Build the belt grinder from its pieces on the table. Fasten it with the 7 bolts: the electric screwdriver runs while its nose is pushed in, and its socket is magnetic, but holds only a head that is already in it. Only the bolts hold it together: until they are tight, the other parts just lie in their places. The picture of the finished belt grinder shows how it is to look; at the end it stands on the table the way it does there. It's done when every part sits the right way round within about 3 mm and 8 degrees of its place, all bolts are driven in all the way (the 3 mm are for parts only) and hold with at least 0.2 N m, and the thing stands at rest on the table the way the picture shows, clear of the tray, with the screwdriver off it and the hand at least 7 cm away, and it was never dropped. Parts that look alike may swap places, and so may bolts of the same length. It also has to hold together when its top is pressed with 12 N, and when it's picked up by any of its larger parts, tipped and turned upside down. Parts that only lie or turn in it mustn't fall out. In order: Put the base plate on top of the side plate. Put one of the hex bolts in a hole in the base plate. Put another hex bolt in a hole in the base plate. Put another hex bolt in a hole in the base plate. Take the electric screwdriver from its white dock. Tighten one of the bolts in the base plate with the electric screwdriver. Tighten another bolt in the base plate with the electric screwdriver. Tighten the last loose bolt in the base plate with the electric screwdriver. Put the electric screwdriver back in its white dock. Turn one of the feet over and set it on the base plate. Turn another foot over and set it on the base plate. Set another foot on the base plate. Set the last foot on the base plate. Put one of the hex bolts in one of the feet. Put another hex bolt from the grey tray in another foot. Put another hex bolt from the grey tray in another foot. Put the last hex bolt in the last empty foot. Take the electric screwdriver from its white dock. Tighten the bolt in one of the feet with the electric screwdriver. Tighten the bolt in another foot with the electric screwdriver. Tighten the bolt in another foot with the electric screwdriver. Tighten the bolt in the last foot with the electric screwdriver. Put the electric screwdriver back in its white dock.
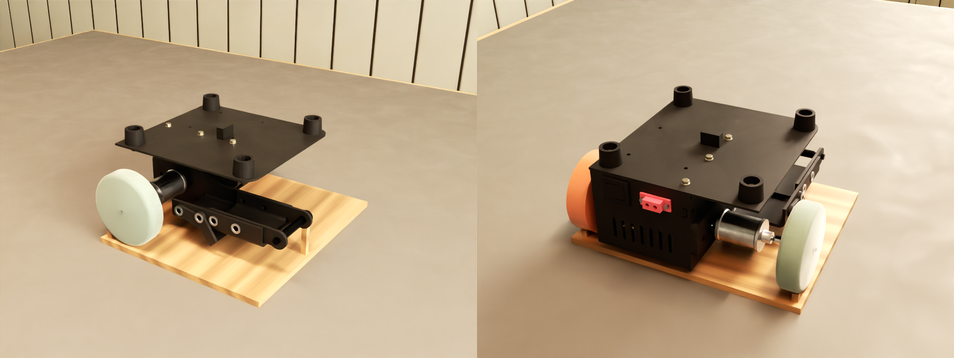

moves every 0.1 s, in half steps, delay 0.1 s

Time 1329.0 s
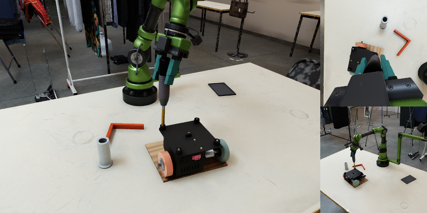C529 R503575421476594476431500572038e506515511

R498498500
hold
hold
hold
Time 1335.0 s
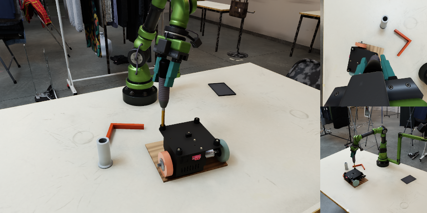C529 R503577421476594476430500572038e506515511

hold
hold
hold
R500508500
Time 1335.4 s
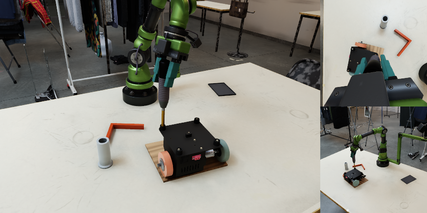C529 R502577421476594476430501572038e506515511

hold
hold
hold
hold
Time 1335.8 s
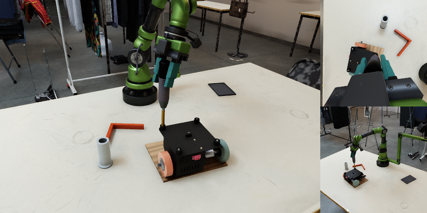C529 R502577421476594476430500572038e506515511

hold
hold
R500508500
hold
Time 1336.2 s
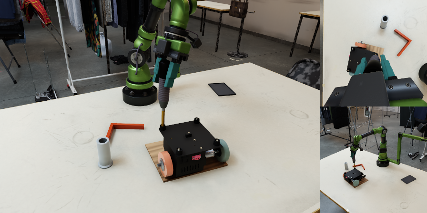C529 R502577421476594476430500572038e506515511

hold
hold
hold
hold
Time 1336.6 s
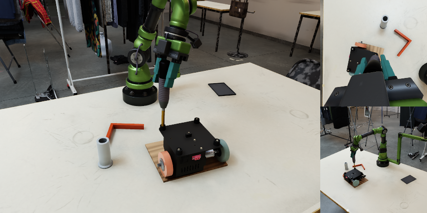C529 R503577421476594476430500572038e506515511

hold
Re437482487
hold
R498506502
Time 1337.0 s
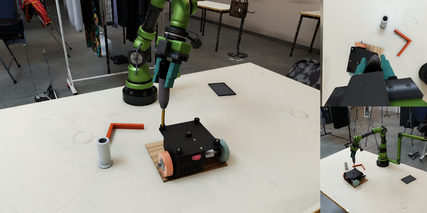C529 R503577420475594477431500572038e502514510

hold
hold
hold
hold
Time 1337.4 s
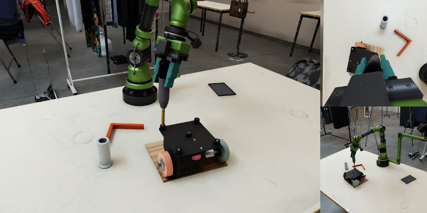C529 R502577421476594476430500572038e498513509

hold
hold
hold
hold
